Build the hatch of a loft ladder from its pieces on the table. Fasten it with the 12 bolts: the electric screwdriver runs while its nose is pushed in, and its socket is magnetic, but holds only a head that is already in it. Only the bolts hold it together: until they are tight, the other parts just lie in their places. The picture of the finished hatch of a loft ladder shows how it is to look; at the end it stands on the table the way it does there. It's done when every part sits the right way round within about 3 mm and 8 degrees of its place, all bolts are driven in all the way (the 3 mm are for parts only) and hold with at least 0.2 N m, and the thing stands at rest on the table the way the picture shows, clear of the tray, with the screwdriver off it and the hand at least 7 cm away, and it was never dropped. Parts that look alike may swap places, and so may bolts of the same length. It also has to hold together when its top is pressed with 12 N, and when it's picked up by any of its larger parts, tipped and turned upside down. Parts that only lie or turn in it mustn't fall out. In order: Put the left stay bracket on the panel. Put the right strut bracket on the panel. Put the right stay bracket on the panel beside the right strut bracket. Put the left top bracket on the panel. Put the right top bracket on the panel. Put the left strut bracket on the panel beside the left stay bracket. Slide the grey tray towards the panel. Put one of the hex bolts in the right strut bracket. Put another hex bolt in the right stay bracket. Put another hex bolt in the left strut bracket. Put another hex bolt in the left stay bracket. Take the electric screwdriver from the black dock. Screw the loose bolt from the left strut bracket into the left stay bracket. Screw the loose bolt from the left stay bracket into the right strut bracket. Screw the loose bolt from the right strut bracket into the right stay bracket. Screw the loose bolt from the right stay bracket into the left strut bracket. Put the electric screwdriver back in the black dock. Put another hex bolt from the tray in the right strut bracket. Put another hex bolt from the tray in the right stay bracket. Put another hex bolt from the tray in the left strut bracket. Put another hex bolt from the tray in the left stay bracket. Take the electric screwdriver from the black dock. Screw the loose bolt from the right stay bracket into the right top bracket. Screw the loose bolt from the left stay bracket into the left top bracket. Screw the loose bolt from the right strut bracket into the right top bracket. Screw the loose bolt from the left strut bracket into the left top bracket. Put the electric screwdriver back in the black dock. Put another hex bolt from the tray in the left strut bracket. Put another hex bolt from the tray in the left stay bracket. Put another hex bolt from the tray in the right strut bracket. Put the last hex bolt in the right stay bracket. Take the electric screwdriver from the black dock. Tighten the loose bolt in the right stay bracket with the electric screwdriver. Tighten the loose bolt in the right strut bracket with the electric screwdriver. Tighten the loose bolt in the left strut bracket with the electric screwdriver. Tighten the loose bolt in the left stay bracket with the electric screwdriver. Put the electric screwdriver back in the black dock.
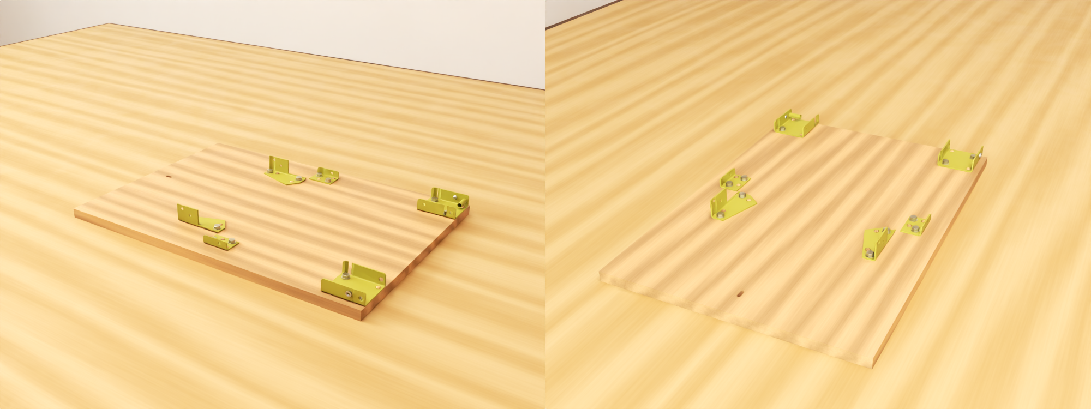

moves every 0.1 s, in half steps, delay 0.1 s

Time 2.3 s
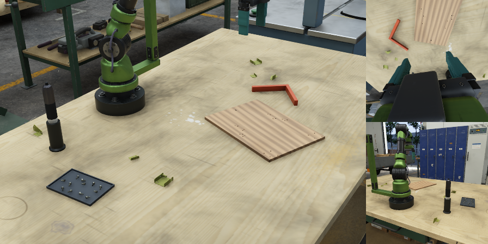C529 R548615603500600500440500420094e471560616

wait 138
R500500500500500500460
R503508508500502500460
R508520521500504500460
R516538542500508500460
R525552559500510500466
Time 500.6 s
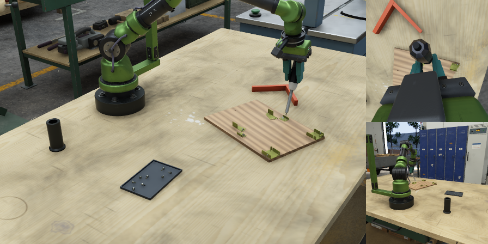C529 R581654597513598515584497446028e501583611

R472482498503518497500
R449470496504530496500
R431460495507538496500
R421454494508542494500e416430523
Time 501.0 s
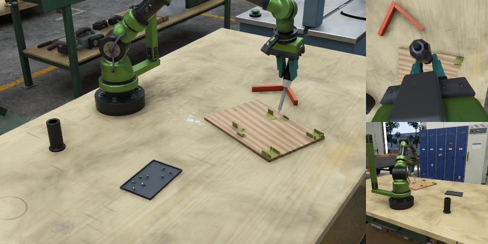C529 R575651596517597515576497435028e494575612

R415452494508546494500
R412452492507546493500
R412458492507546493500
R420464491507548493500
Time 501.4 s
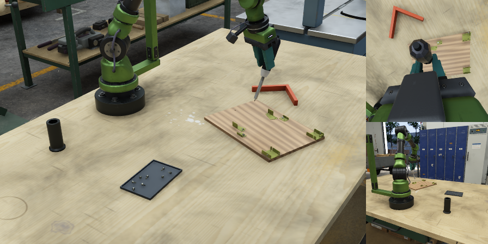C529 R557641595528595513550497413028e473561617

R429472488505552491500
R437484485504556490500
R440492485502558489500
R444494486501558487500
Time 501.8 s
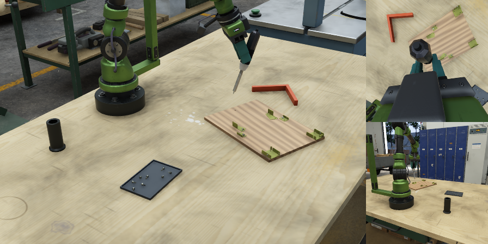C529 R541635593538592504513499401028e452555619

R449494488500560489500
R454496487500560489500
R461496489500560489500
R467496488498560490500
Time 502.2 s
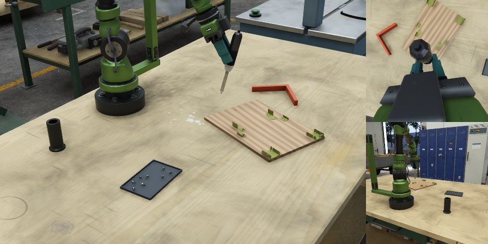C529 R529635590544588485468499405028e435554619

R473500488495560490500
R483508486493562490500
R495518482493562490500
R512534476493560493500
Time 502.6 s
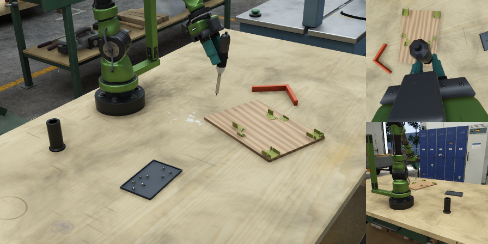C529 R523635587538584462430500429028e432554624

R527544471491560495500
R537550469491560495500
R540550472491556495500
R535542478490546496500
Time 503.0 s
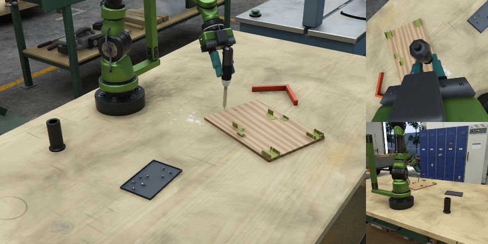C529 R528644581519580443406500467028e453555619

R525530485491534497500
R515516492496520499500
R508506497499508499500
hold
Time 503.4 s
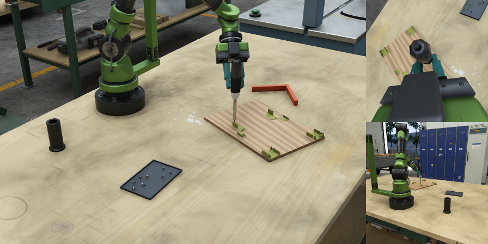C529 R534652577504576436400500493028e470560615

hold
hold
hold
hold
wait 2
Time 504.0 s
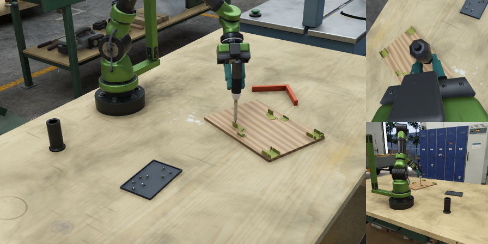C529 R534652577504576435400501494028e471560615

R500498500499500501500
hold
hold
hold
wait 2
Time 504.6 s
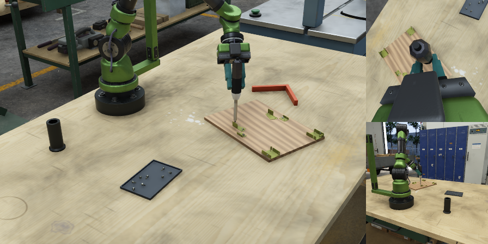C529 R534652577504576435400500494028e471560615

hold
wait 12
R499502501
R500504503
R501506501
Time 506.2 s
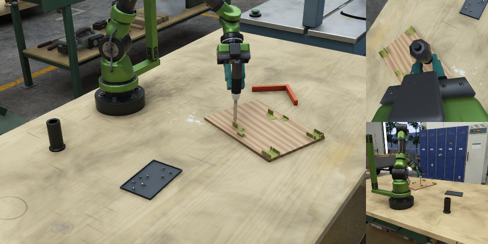C529 R534652577504576435400500494028e471560615

R500506500
R500506500
R500506500
R500506500
